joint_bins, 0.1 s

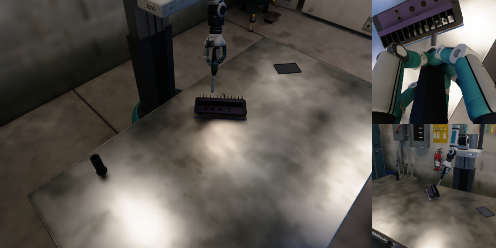R joints -1 30 134 -87 17 -59, 486 -67 214, 25 -29 -92, -77 52 -37, 20, tips 0 -18 143, 9 -13 141, 16 1 139, 7 18 138, -22 15 139. Torso joints 832. Base. Camera 1103 -917 973, -45 46 -76, 73 69 -1

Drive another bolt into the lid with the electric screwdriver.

131 130 126 125 127 128 7 128 128 128 128 128 128 128 128 128 128 128 128 128 128 128 128 128 128 128
